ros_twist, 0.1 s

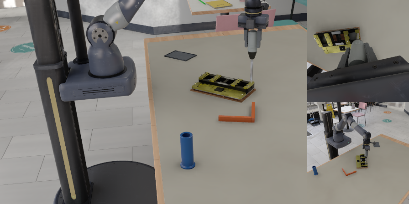R 661 -46 212, 0 0 -100, 86 -50 0, 38. Base. Camera 230 -1601 763, 1 90 -44, 100 -5 -8

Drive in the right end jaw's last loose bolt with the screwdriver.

twist: {linear: {x: 0.000, y: 0.000, z: 0.000}, angular: {x: 0.00, y: 0.00, z: 0.00}}
gripper: {position: 0.000}
cmd_vel: {linear: {x: 0.000, y: 0.000}, angular: {z: 0.00}}
